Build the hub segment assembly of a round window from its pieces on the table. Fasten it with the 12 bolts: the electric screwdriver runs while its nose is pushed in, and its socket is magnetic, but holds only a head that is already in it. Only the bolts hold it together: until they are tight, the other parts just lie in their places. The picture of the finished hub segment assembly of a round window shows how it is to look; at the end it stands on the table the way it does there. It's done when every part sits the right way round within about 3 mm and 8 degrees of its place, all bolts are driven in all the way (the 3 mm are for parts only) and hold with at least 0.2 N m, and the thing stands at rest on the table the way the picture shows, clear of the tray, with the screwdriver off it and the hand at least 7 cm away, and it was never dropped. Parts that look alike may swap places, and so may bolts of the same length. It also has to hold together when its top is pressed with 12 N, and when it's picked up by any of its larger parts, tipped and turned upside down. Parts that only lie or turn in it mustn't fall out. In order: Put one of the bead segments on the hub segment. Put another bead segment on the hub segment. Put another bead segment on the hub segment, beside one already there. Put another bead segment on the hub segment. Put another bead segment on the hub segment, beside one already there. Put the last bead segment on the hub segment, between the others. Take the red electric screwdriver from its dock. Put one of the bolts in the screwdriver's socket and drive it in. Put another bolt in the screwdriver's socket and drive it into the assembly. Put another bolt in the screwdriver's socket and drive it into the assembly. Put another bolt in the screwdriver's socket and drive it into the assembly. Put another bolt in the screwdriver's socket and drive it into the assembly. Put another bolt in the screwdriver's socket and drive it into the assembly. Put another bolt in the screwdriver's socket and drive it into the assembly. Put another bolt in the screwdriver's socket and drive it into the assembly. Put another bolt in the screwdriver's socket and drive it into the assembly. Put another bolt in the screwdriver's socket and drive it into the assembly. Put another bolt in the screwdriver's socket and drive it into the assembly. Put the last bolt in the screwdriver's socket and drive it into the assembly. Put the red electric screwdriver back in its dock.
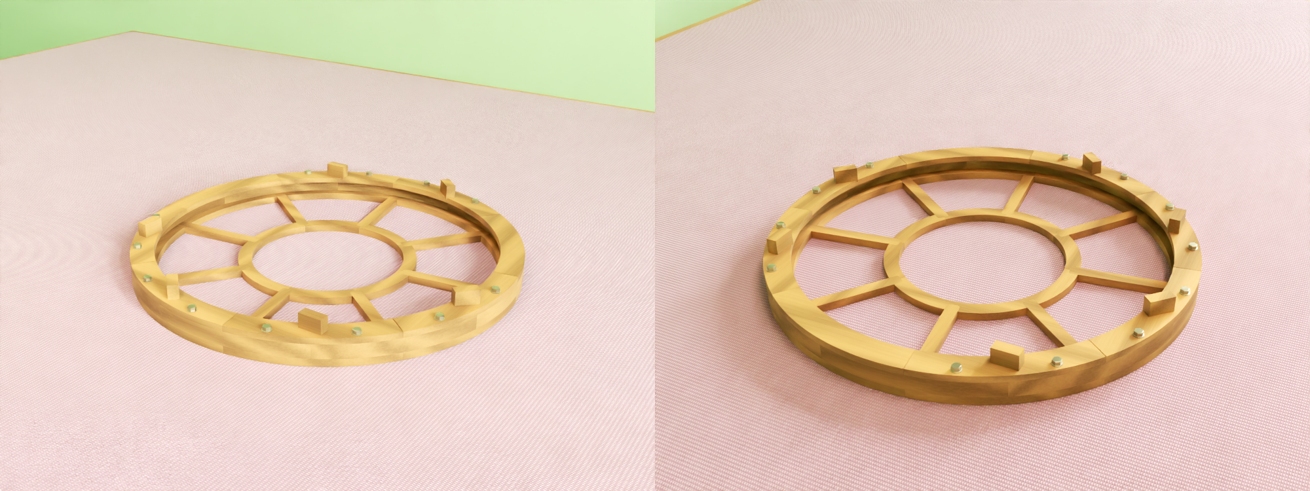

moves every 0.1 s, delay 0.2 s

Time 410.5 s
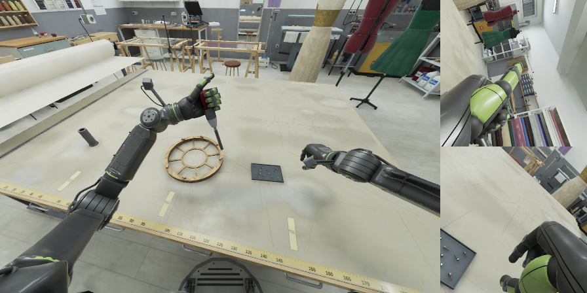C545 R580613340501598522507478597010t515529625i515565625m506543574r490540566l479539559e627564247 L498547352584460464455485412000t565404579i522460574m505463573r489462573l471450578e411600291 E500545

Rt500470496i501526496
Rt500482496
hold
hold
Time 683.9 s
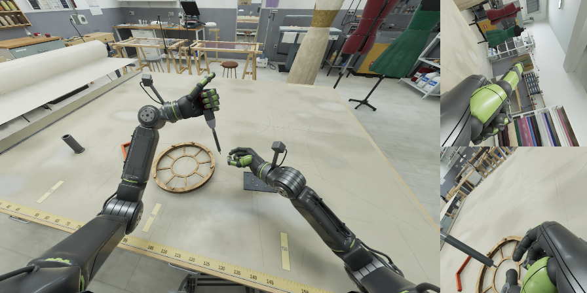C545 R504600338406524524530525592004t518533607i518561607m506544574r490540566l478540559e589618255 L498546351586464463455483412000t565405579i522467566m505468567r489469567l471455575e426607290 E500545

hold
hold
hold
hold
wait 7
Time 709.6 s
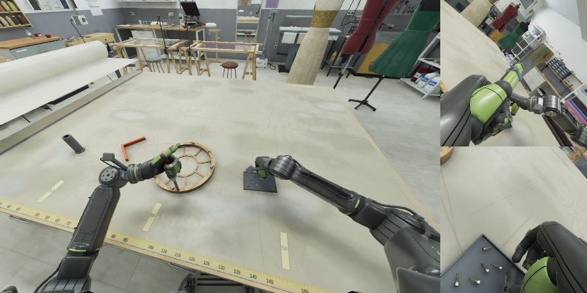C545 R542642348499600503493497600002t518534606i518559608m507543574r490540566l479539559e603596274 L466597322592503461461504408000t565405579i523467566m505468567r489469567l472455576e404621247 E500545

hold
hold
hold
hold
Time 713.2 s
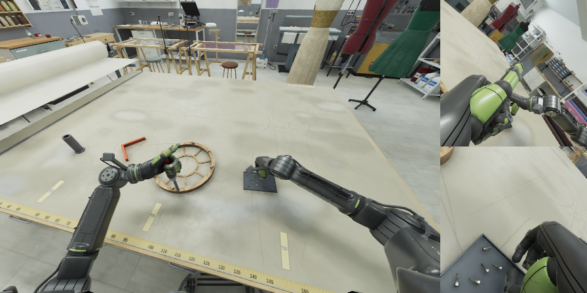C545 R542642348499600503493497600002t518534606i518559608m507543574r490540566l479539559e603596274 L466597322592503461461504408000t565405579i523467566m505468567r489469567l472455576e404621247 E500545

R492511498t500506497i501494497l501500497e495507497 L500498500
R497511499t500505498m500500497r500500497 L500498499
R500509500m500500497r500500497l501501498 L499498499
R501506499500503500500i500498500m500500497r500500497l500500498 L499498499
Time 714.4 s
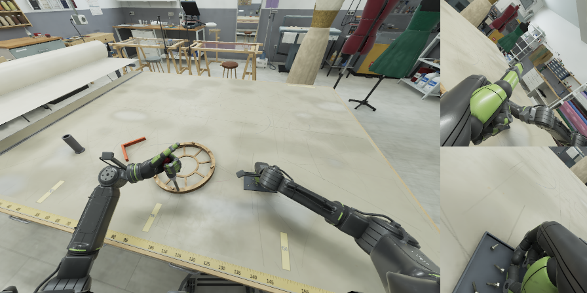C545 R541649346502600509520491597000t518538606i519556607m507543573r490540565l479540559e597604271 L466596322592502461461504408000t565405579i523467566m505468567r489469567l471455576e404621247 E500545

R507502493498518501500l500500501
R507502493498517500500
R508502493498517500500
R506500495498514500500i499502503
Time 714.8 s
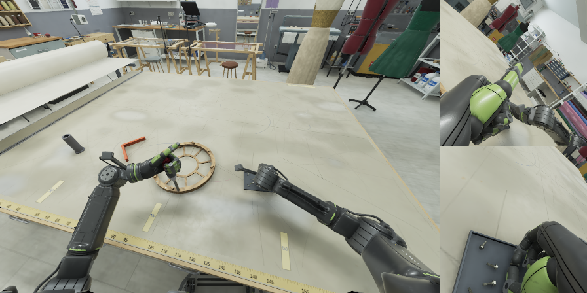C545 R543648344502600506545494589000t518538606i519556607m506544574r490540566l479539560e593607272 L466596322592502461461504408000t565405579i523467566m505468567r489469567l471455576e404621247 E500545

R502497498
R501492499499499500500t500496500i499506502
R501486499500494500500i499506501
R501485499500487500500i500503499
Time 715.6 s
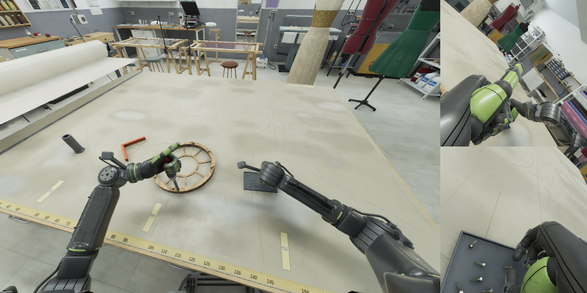C545 R545643342502600504536495593004t518534606i518561608m506544574r490540566l479539560e595605272 L466596322592502461461504408000t565405579i523467566m505468567r489469567l471455576e404621247 E500545

R500495500500469500500
R499494500501469501500
R499494500501470501500
R500495500501470501500
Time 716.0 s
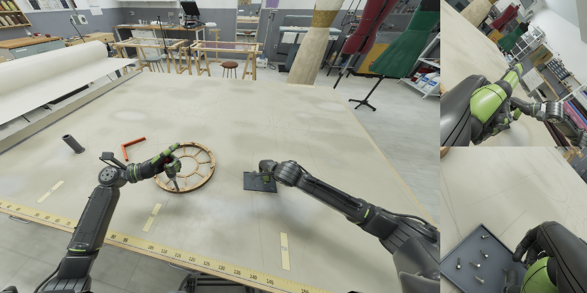C545 R545641343500600505490495599003t518534606i518560608m506544574r490540566l479539560e606596268 L466596322592502461461504408000t565405579i523467566m505468567r489469567l471455576e404621247 E500545

R500495501500469501500
R500494501500469501500
R500493501500470501500
R499494501500470501500
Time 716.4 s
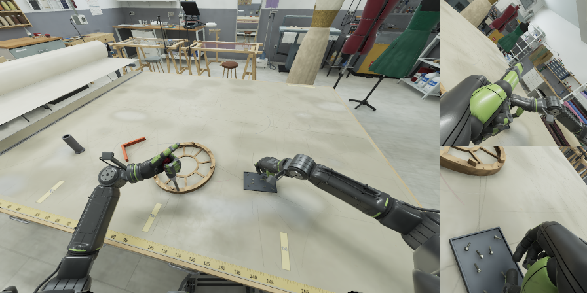C545 R544639343497600505446495584003t518534606i518560608m506544574r490540566l479539560e612588268 L466596322592502461461504408000t565405579i523467566m505468567r489469567l471455576e404621247 E500545

R499495501501470501500
R499497501501469501500
R498499502500469501500
R497501502500469501500
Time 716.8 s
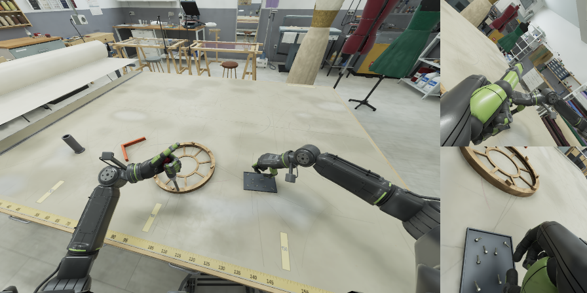C545 R544638344495600503414494551003t518534606i518560608m506544574r490540566l479539560e613583272 L466596322592502461461504408000t565405579i523467566m505468567r489469567l471455576e404621247 E500545

R498503502500470500500
R498504502501470500500
R498505502501469501500
R498505501500469500500
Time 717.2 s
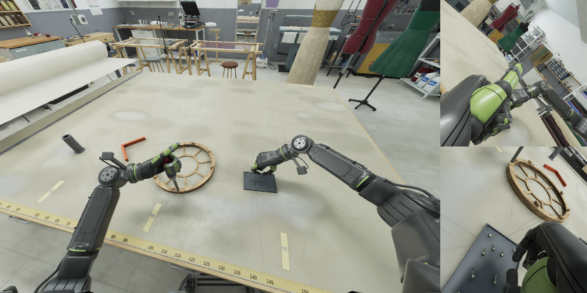C545 R543639345493600500401493507003t518534606i518560608m506544574r490540566l479539560e606585280 L466596322592502461461504408000t565405579i523467566m505468567r489469567l471455576e404621247 E500545

R498505501500469500500
R498504502500473500500
R499503501500480500500
R500502499500487499500
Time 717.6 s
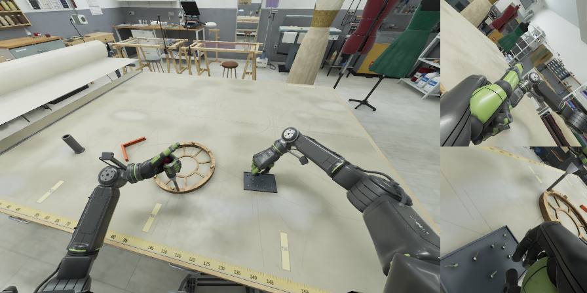C545 R542642346492600497408491462003t518534606i518560608m506544574r490540566l479539560e594586290 L466596322592502461461504408000t565405579i523467566m505468567r489469567l471455576e404621247 E500545

hold
R500499499500499500500
hold
hold
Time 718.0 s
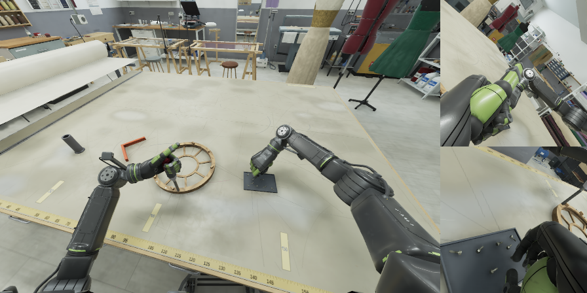C545 R542643346493600495415491447003t518534606i518560608m506544574r490540566l479539560e587585295 L466596322592502461461504408000t565405579i523467566m505468567r489469567l471455576e404621247 E500545

hold
hold
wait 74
R490491500501492500500e490492510
R476482501501481499500
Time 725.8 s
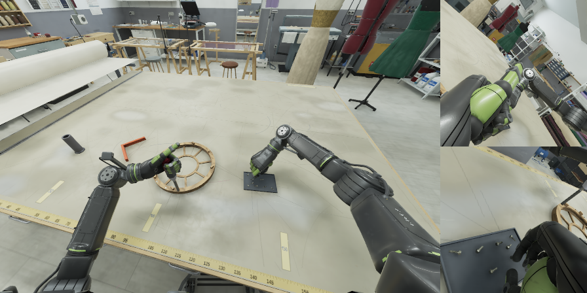C545 R542642346493600495415491447003t518534606i518560608m506544574r490540566l479539560e587585296 L466596322592502461461504408000t565405579i523467566m505468567r489469567l471455576e404621247 E500545

R471490501501479499500
R474510500500483500500
R485514499500490500500
R495505499
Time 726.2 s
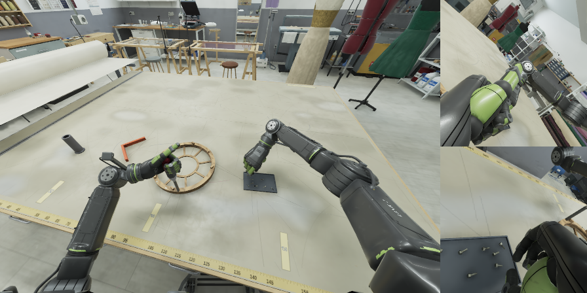C545 R534639347494600495429493430003t518534606i518560608m506544574r490540566l479539560e578582301 L466596322592502461461504408000t565405579i523467566m505468567r489469567l471455576e404621247 E500545

R500500499500499500500
hold
hold
hold
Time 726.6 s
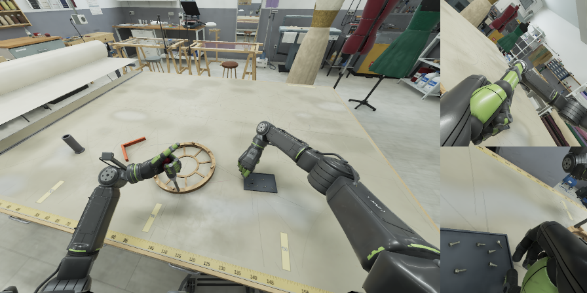C545 R530643347495600494435492424003t518534606i518560608m506544574r490540566l479539560e571582304 L466596322592502461461504408000t565405579i523467566m505468567r489469567l471455576e404621247 E500545

hold
hold
hold
hold
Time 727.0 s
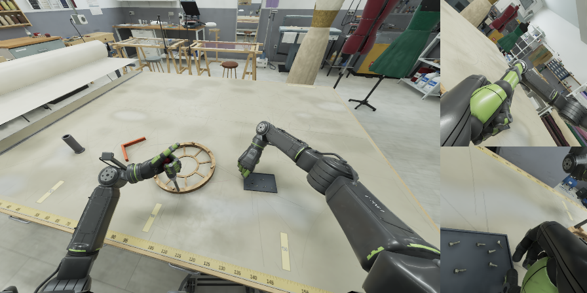C545 R530643347495600494435492424003t518534606i518560608m506544574r490540566l479539560e571582304 L466596322592502461461504408000t565405579i523467566m505468567r489469567l471455576e404621247 E500545

hold
hold
hold
hold
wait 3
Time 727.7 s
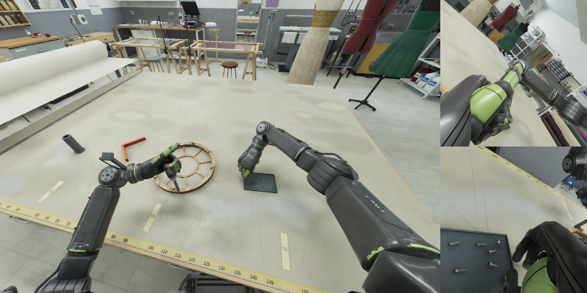C545 R530643347495600494435492424003t518534606i518560608m506544574r490540566l479539560e571582304 L466596322592502461461504408000t565405579i523467566m505468567r489469567l471455576e404621247 E500545

hold
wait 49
R502500498
R504504495
R507509493
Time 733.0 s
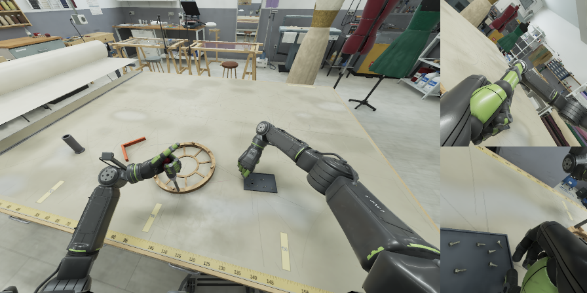C545 R530643347495600494435492424003t518534606i518560608m506544574r490540566l479539560e571582304 L466596322592502461461504408000t565405579i523467566m505468567r489469567l471455576e404621247 E500545

R508511493500501500500
R507509494
R505506496
R502503498
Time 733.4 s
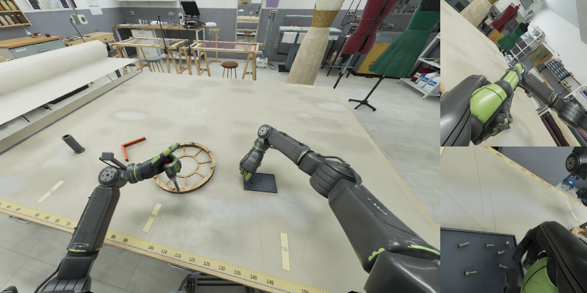C545 R532647345495600494435492425003t518534606i518560608m506544574r490540566l479539560e574585301 L466596322592502461461504408000t565405579i523467566m505468567r489469567l471455576e404621247 E500545

R501502499
R500502499
R500502499
R499502499
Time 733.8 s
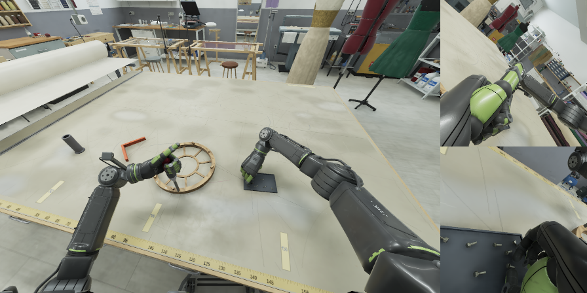C545 R533649344495600494435492425003t518534606i518560608m506544574r490540566l479539560e574586301 L466596322592502461461504408000t565405579i523467566m505468567r489469567l471455576e404621247 E500545

R499503499
R499504499
hold
Rt499501501i500499500
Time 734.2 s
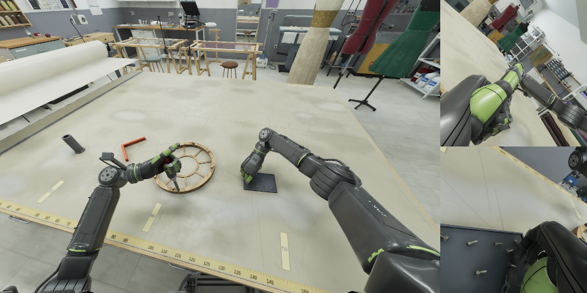C545 R533650345495600494435492425003t518534605i518560608m506544574r490540566l479539560e573586302 L466596322592502461461504408000t565405579i523467566m505468567r489469567l471455576e404621247 E500545

Rt499501500i500498499m500500499l500500499
Rt500503499i501495498m500500497r500500498l500500497
Rt500504499i501494498r500500497l501500497
R501502498m500500497
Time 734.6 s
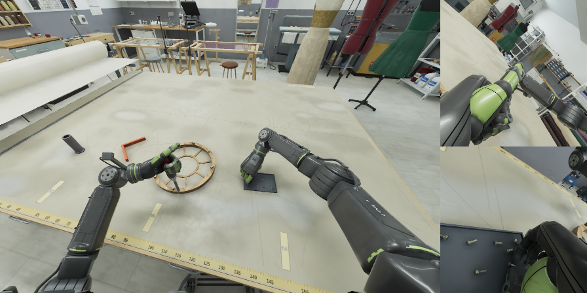C545 R533650345495600495435492425000t518536604i518559607m506544574r490540566l479539559e573586302 L466596322592502461461504408000t565405579i523467566m505468567r489469567l471455576e404621247 E500545

Rt500503500i500497499m500500497r500500497l501501497
Rt500503500i500498500m500500497r500500497
Ri500497500m500500497
Rm500500497r500500497l500500498
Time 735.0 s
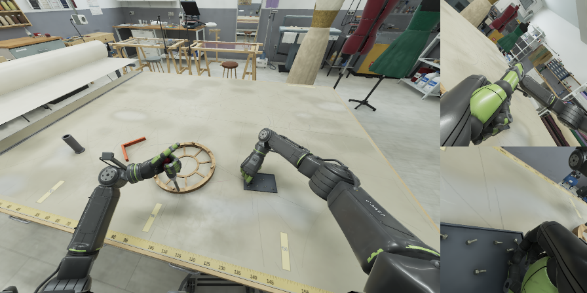C545 R533650345495600494435492425000t518540603i519554605m506544569r491540562l479540556e573586302 L466596322592502461461504408000t565405579i523467566m505468567r489469567l471455576e404621247 E500545

R501500498t501503499i501496499m500500497l500500498
Rt501504499m500500497r499501497l500500498
R501499499m500500497l500501498
R501498499m500501498
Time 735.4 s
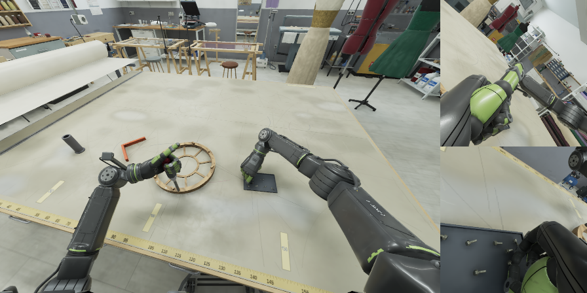C545 R533650345495600494435492425000t518540604i519554606m506544566r491540559l479540553e573586302 L466596322592502461461504408000t565405579i523467566m505468567r489469567l471455576e404621247 E500545

Ri500496498r500501499l500501499
R501497499t500504499i500495498m500501499
Rt500503500i500496499r500502499
R500494499t500503499
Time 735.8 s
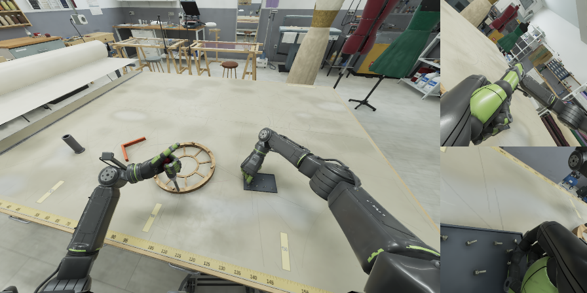C545 R533650345495600494435492425000t518541604i519554606m506545563r490541557l479541552e573586301 L466596322592502461461504408000t565405579i523467566m505468567r489469567l471455576e404621247 E500545

R500490498t500505498i501495497m500500501
R500487499i501494497
R501486499
R501489499m500500499
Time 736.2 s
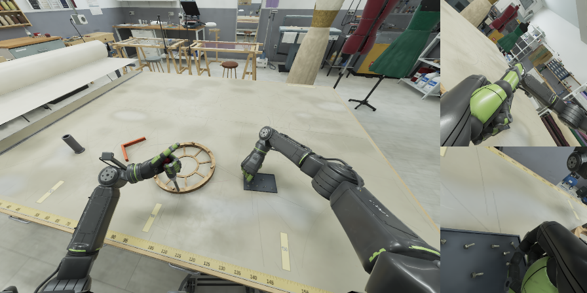C545 R533647344495600494435492425000t518541605i519553607m506545563r490542556l478542551e574585301 L466596322592502461461504408000t565405579i523467566m505468567r489469567l471455576e404621247 E500545

Rt501506497
R500498499
hold
hold
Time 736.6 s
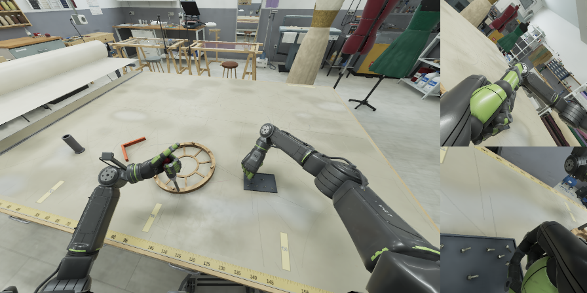C545 R533643345495600494435492425000t518541606i519553607m506545562r490542556l478542551e576584301 L466596322592502461461504408000t565405579i523467566m505468567r489469567l471455576e404621247 E500545

Rr500501499
hold
hold
hold
hold
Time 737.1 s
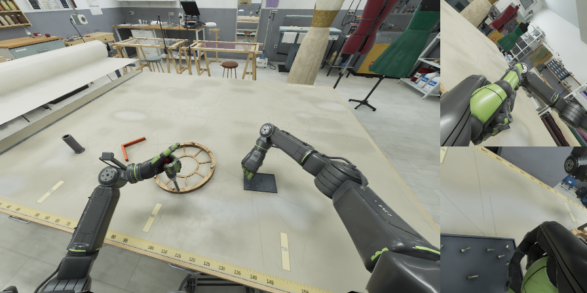C545 R533643345495600494435492425000t518541606i519553607m506545562r490543556l478542551e576584301 L466596322592502461461504408000t565405579i523467566m505468567r489469567l471455576e404621247 E500545

hold
hold
hold
hold
hold
hold
hold
hold
Ri501494496
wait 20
Rt500505497
hold
R500499499500501499500 L500498502499500501500
R499497499499505498500 L500497513492500501500
R497494498498509496500 L500497523486500501500
R495492498496515494500e504496501 L500498528484500501500
R493490499494519492500 L500500529483500501500
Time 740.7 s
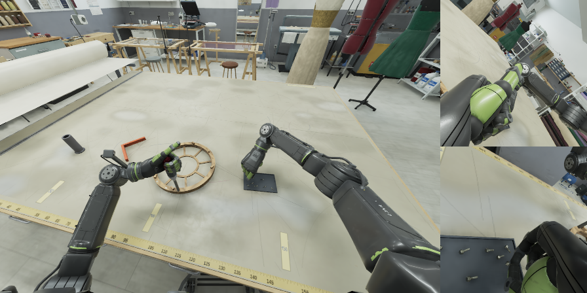C545 R533643345496600494432493427000t518541606i519553607m506545562r490543556l478542551e576584301 L466596325592500461461499408000t565405579i523467566m505468567r489469567l471455576e404621249 E500545

R494489499493520492500 L500502528484499501500
R494490498493521493500 L500504527484499501500
R494490498492521494500 L500506526484500501500
R495491498492520494500 L500504524485500501500
